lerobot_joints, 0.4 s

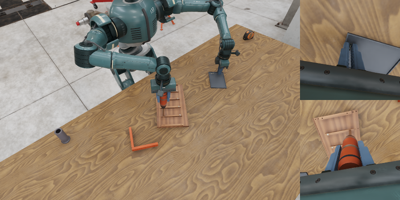R joints 111 37 -116 98 -75 76 -90, 477 -173 165, 0 -1 -100, -57 -82 0, 36. L joints 77 61 -98 96 -98 73 86, 450 339 19, -1 1 -100, 76 -65 -1, 6. Torso joints 346. Base. Camera 920 -545 851, -54 36 -76, 62 78 -7
{"right_j1.pos": 110.5, "right_j2.pos": 36.9, "right_j3.pos": -115.7, "right_j4.pos": 97.8, "right_j5.pos": -75.2, "right_j6.pos": 75.7, "right_j7.pos": -89.6, "right_grip.pos": 33, "left_j1.pos": 77.3, "left_j2.pos": 60.9, "left_j3.pos": -97.7, "left_j4.pos": 95.7, "left_j5.pos": -98.2, "left_j6.pos": 72.7, "left_j7.pos": 85.6, "left_grip.pos": 6, "t1.pos": 346.4, "forward.pos": 0.0, "left.pos": 0.0, "turn_left.pos": 0.0}

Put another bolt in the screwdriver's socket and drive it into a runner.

{"right_j1.pos": 110.2, "right_j2.pos": 36.9, "right_j3.pos": -116.0, "right_j4.pos": 98.1, "right_j5.pos": -75.8, "right_j6.pos": 75.2, "right_j7.pos": -89.3, "right_grip.pos": 0, "left_j1.pos": 77.2, "left_j2.pos": 60.0, "left_j3.pos": -97.5, "left_j4.pos": 95.1, "left_j5.pos": -98.2, "left_j6.pos": 72.3, "left_j7.pos": 85.8, "left_grip.pos": 7, "t1.pos": 346.1, "forward.pos": 0.1, "left.pos": 0.1, "turn_left.pos": 0.0}
